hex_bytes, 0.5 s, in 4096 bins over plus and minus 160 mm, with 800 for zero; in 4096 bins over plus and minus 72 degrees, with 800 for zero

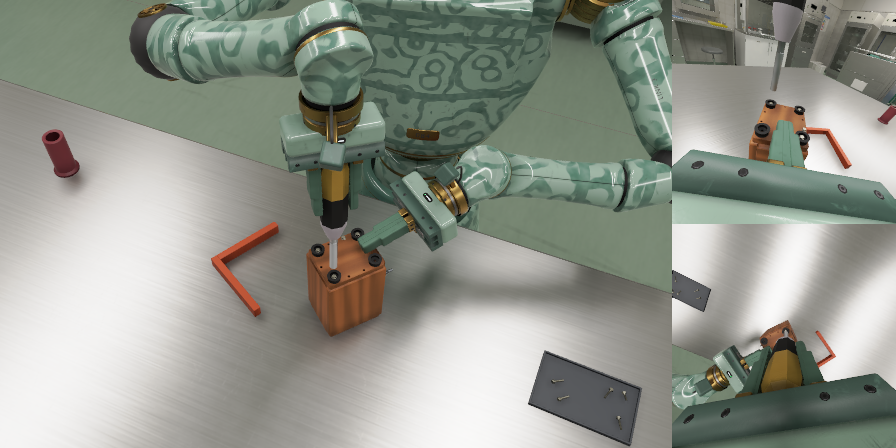R 0 614 535, 3 99 -13, -97 -1 -25, 33. L 49 775 593, -86 24 -45, -46 1 89, 0. Base. Camera 933, 0 78 63, 100 0 0

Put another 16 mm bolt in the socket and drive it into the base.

8127FA7C3800800800FFF8917CC4E48067DC7A0FFF800800800
